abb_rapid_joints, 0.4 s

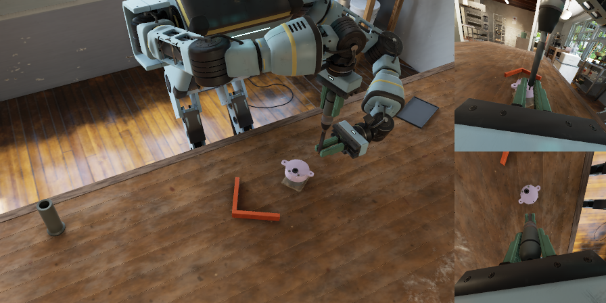R joints 135 -3 -86 70 103 -97 -25, 498 84 1021, 0 1 -100, -98 -17 0, 31. L joints 83 49 -77 92 -14 47 -108, 499 90 861, 0 -100 -4, -100 0 -1, 15. Torso joints 366. Base. Camera 1139 -537 1727, -62 31 -72, 44 90 1
T_ROB_R: MoveAbsJ [134.7,-3.3,-86.3,70.2,103.2,-97.1,-25.2], vmax, fine, tool0;
T_ROB_R: g_MoveTo 30.6;
T_ROB_L: MoveAbsJ [82.9,48.8,-77.1,92.3,-14.0,47.2,-108.2], vmax, fine, tool0;
T_ROB_L: g_MoveTo 14.7;
Set_torso [366.1];
Set_base [0.0,0.0,0.0];

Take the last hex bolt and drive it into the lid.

T_ROB_R: MoveAbsJ [134.8,-3.2,-86.2,70.2,103.2,-97.1,-25.2], vmax, fine, tool0;
T_ROB_R: g_MoveTo 0.4;
T_ROB_L: MoveAbsJ [82.3,47.8,-78.1,90.5,-15.8,47.1,-108.5], vmax, fine, tool0;
T_ROB_L: g_MoveTo 55.8;
Set_base [0.0,-0.2,0.0];
